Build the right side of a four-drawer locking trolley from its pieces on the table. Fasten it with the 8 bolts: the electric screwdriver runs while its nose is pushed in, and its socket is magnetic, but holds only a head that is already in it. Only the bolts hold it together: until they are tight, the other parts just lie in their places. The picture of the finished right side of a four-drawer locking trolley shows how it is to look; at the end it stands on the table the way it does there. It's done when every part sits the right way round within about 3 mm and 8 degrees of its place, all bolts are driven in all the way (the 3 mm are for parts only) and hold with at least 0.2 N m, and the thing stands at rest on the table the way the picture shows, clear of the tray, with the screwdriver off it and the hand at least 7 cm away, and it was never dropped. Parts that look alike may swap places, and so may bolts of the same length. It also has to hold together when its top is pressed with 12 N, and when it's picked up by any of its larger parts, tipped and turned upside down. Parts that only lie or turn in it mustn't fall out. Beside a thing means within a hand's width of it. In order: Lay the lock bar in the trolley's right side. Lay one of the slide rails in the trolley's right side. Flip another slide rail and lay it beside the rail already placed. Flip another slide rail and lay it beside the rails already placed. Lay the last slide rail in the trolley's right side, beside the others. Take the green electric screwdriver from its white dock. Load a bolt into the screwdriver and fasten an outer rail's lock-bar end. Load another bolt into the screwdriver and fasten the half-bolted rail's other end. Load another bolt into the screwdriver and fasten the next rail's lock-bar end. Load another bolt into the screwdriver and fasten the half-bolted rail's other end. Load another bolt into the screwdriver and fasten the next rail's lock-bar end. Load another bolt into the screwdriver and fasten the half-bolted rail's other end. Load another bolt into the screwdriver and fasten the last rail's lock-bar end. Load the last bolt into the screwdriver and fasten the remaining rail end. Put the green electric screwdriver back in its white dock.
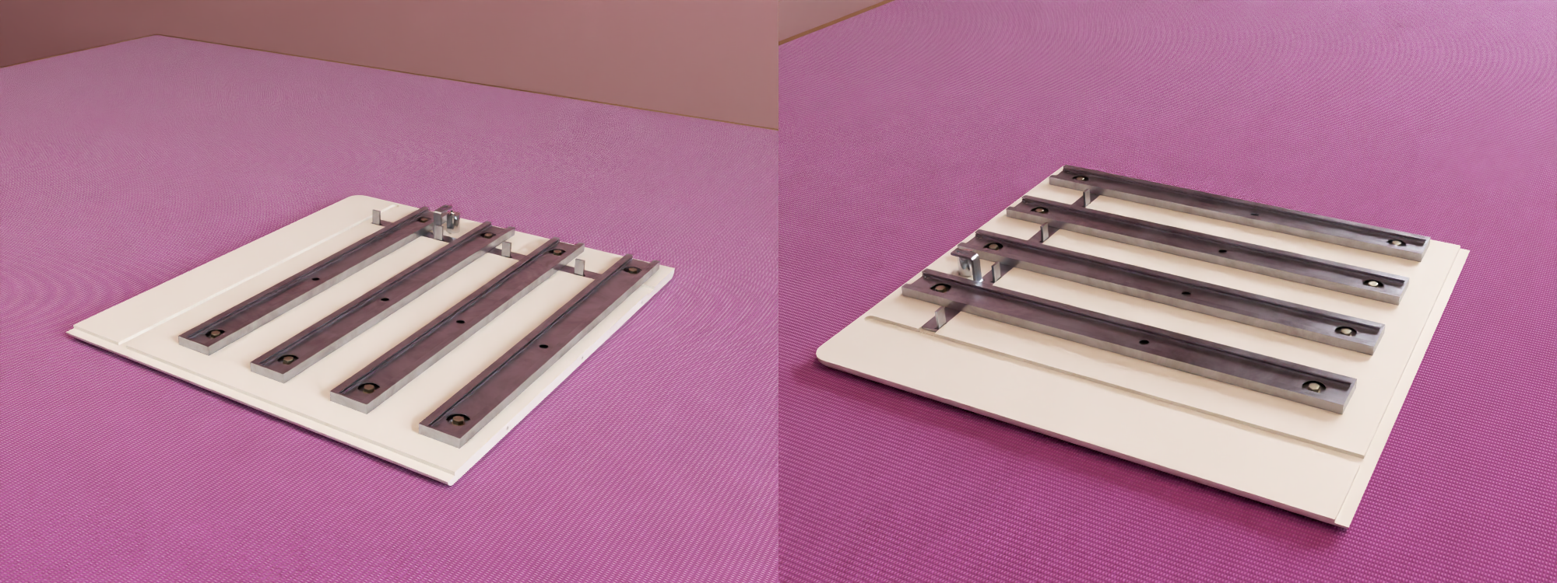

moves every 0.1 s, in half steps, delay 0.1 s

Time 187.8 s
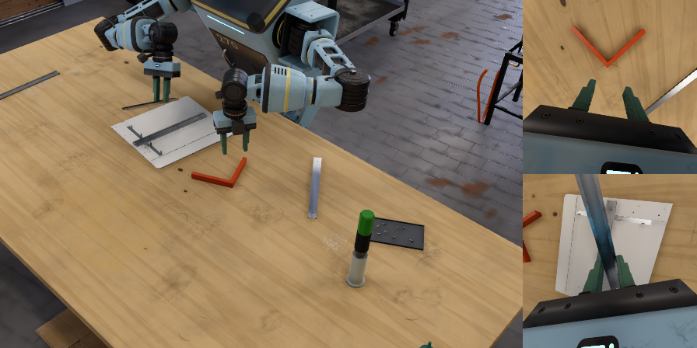C540 R427799697496593464414515549024e377774764 L488787618500600500596500528050e565735622

R521522529532530490500e495460463
R517522527532528490500e496460469
R517520523530528491500e497462471
R515520519524524493500e498466478
R512520516519518494500e499474486
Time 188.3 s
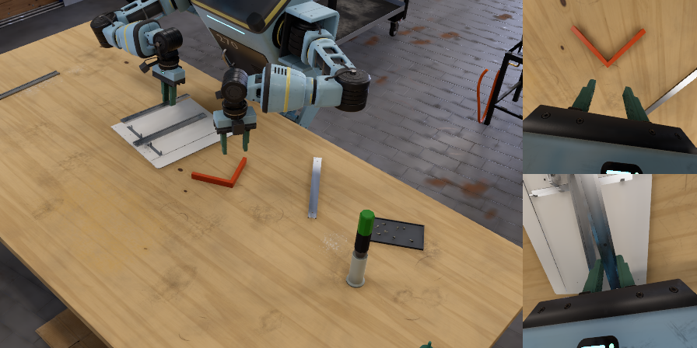C540 R432805704498600494432503573024e376765756 L488787618500600500596500528050e565735622

R512530511511510497500e499484493
R510540507
R506542506
R503536504
R499524502
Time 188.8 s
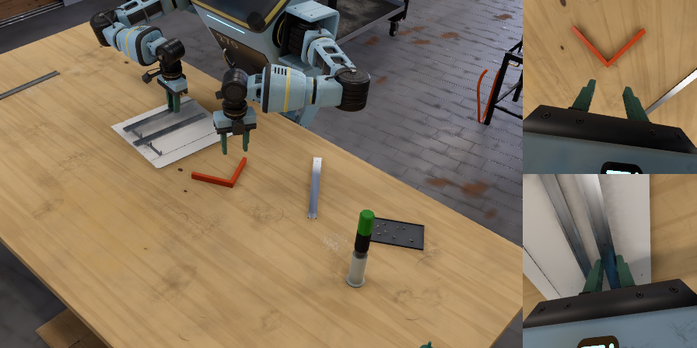C540 R435814707500600501436499577024e376766756 L488787618500600500596500528050e565735622

R498512499
R498504499
hold
hold
hold
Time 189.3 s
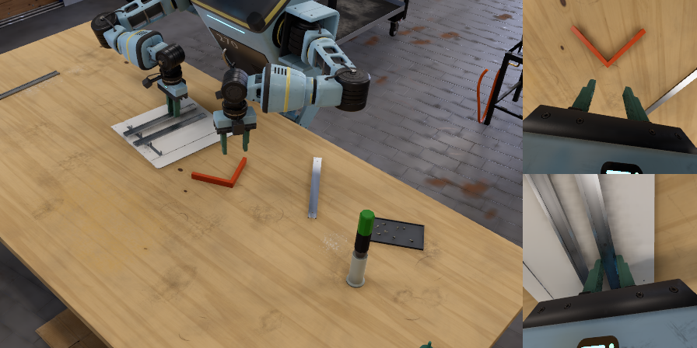C540 R434817707500600501436499577024e377767757 L488787618500600500596500528050e565735622

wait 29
R500500500
R500504500
R500508500
R498508499
hold
R500504500
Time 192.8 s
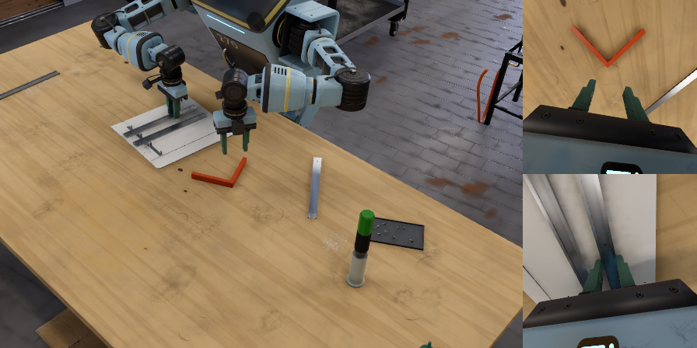C540 R434818707500600501436499577024e377768757 L488787618500600500596500528050e565735622

R499506502
R499506502
hold
L500500500
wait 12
R498506504
hold
R498506504
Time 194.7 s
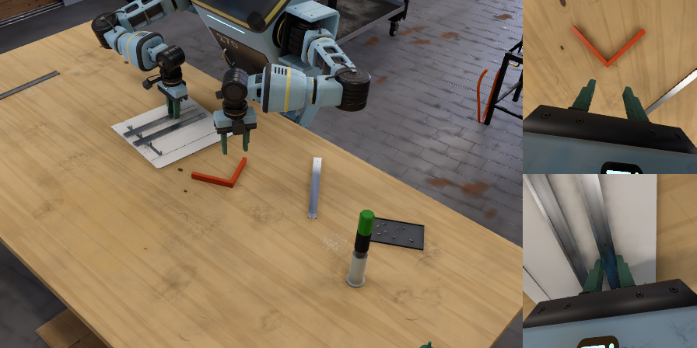C540 R434819707500600500436500577024e377768757 L489787618500600500596500528050e565735622

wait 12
R499502502
R499500502500500500514
hold
hold
hold
